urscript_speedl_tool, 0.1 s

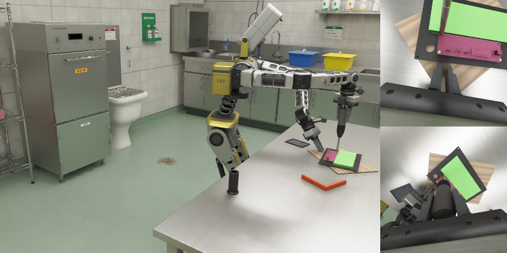R 785 479 1644, 0 100 0, 54 0 -84, 37. L 708 662 1672, 47 82 -33, -58 0 -81, 10. Base. Camera 1443, 1 31 95, 100 -2 0

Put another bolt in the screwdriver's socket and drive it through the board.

speedl(in_tool([0.000, 0.000, 0.005, 0.00, 0.00, 0.00]), a=5) # right
rq_move(191) # right
speedl(in_tool([0.000, 0.000, 0.000, 0.00, 0.00, 0.00]), a=5) # left
rq_move(232) # left
set_base([0.000, 0.000, 0.00])
